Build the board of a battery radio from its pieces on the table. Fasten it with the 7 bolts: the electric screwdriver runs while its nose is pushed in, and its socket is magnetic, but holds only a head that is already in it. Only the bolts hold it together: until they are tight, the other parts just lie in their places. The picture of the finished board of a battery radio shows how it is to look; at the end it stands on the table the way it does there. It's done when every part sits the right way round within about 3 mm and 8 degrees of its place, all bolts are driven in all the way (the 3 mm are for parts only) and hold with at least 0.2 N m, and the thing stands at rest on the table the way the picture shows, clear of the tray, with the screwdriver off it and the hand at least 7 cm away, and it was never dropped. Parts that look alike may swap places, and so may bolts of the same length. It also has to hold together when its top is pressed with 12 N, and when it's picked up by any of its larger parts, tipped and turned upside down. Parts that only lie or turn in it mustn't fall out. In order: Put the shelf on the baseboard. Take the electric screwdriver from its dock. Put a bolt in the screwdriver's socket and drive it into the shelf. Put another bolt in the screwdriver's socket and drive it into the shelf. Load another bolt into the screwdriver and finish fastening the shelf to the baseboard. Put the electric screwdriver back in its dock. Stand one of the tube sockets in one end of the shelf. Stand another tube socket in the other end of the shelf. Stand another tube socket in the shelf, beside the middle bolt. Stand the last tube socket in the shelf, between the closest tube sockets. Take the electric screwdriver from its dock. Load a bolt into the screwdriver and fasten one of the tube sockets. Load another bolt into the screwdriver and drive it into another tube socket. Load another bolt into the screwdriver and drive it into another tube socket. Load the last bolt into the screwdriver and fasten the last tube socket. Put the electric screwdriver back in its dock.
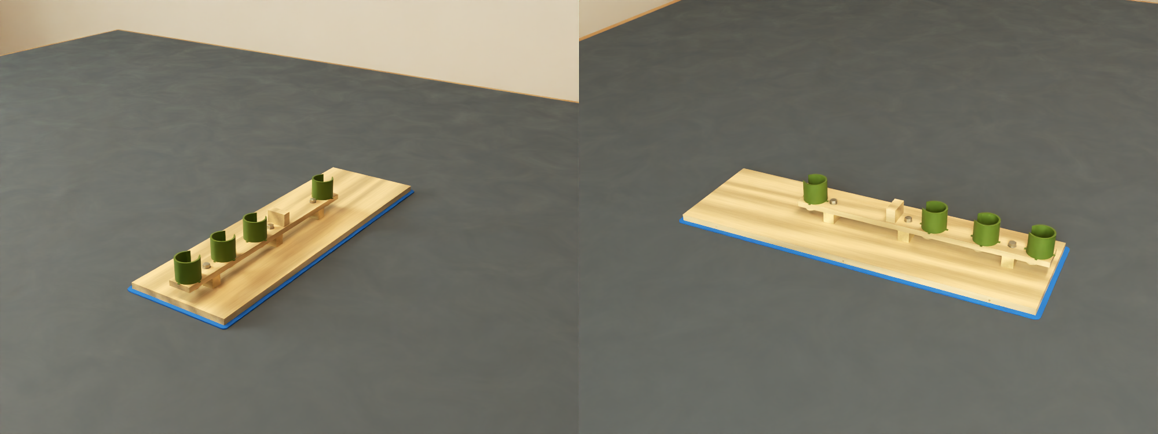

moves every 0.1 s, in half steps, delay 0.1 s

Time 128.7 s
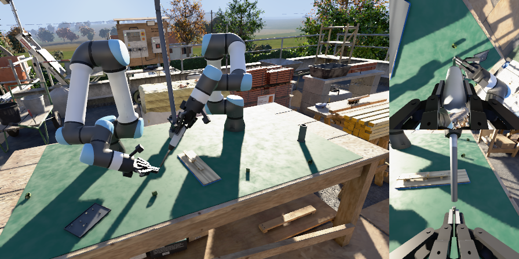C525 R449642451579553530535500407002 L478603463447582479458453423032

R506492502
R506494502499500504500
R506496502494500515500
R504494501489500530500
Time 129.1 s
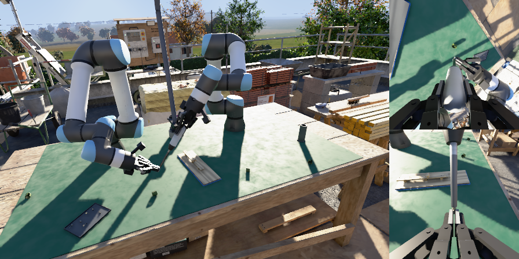C525 R450641452578555530536500407002 L478602463447582479458453423032

R502492501487500529500
R500492500490500522500
R500494500495500513500 L498500499492512499500
L498500499481526495500
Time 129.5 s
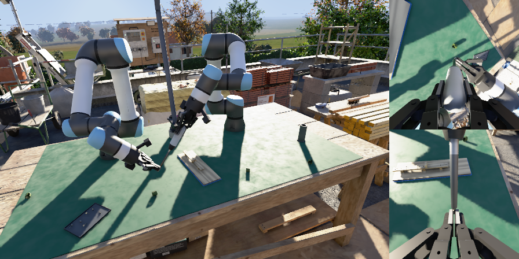C525 R451640452566571525536500407002 L478602463447582479457453423032

L498502499470544489500
L498502499461560485500
L500502500454568485500
L500502500454568485500
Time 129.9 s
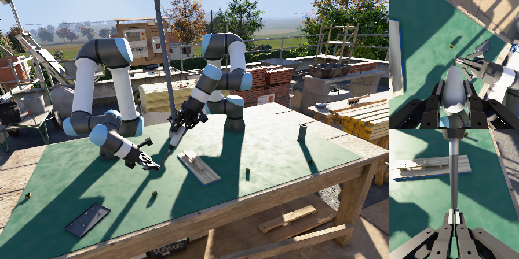C525 R450639452564573524536500407001 L478602463447582479429444457032

L498502499457566484500
L498502499459564485500
L498504499464552487500
L498504499473540492500
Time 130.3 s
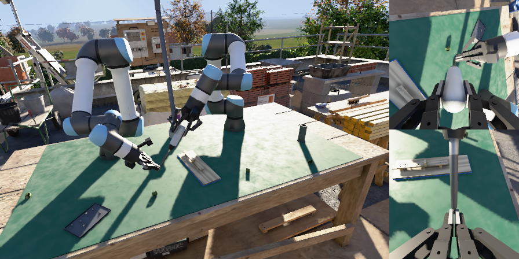C525 R450639452564573525536500407001 L478602463447582479415447507032

L498502499482524496500
L498502499493510497500
hold
hold
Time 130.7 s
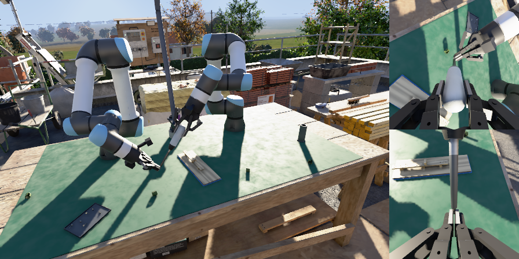C525 R450639452564573524536500407001 L478602463447582479417454530032

hold
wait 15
L498502499507490505500
L498502499516476508500
L497502501528458511500
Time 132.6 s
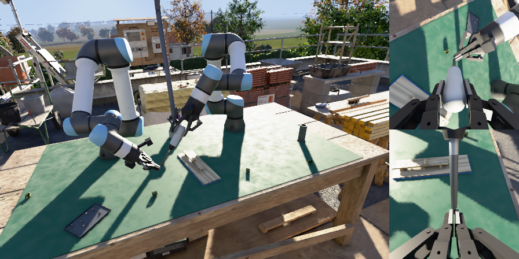C525 R450639452564573525536500407001 L478602463447582479416453527032

L497502501537442514500
L498502499542432518500
L498502499544430519500
L498500499543434516500
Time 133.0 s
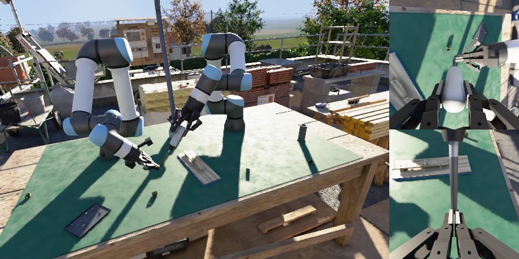C525 R450639452564573525536500407002 L478603463447582479423443472032

L498502499541438515500
L498502499535448515500
L498502499527458512500
L498500499517476506500
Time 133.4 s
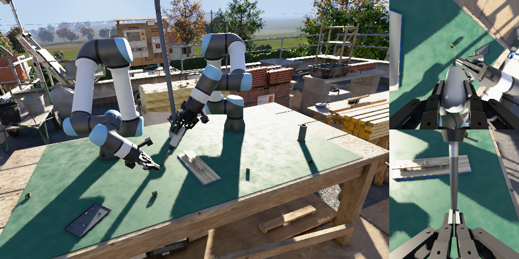C525 R450639452564573525536500407001 L478603463447582479448449432032

hold
L498502499499498502500
hold
hold
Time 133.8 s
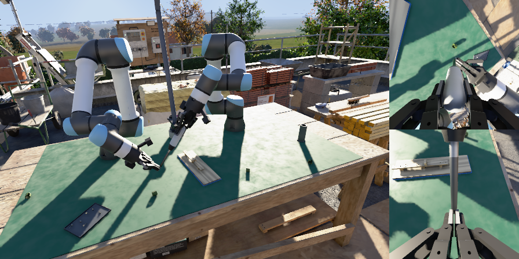C525 R450639452564573525536500407001 L478603462447582479457453423032

hold
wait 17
R502500501501500498514
R502500501501500498504
L500500500
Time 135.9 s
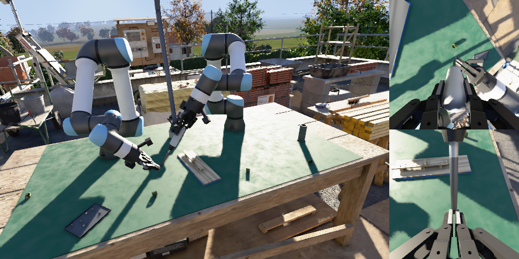C525 R451639452564573525536500407019 L478603462447582479458453423032

R500500500500500500497
R496500499
R493498497
R485498494 L502496501
